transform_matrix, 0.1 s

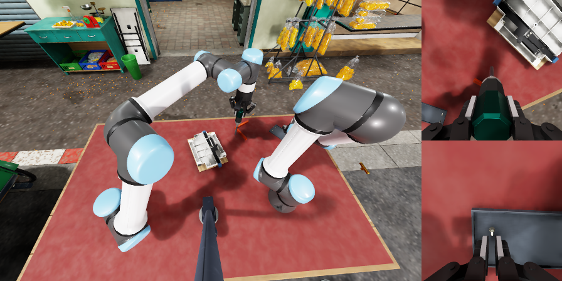R 468 -596 37, 11 -12 -99, 75 66 1, 8. L 442 -195 316, -3 0 -100, 50 87 -1, 33. Camera -89 -5 852, 56 -4 -83, -6 -100 0
right matrix: -0.655 0.748 0.111 0.468 0.739 0.664 -0.116 -0.596 -0.160 0.006 -0.987 0.037; gripper: 0.008
left matrix: -0.867 0.498 -0.025 0.442 0.499 0.867 -0.002 -0.195 0.021 -0.014 -1.000 0.316; gripper: 0.033

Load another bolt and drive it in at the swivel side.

right matrix: -0.655 0.747 0.112 0.468 0.739 0.665 -0.110 -0.596 -0.156 0.011 -0.988 0.034; gripper: 0.009
left matrix: -0.867 0.498 -0.023 0.442 0.498 0.867 -0.002 -0.195 0.019 -0.013 -1.000 0.317; gripper: 0.000
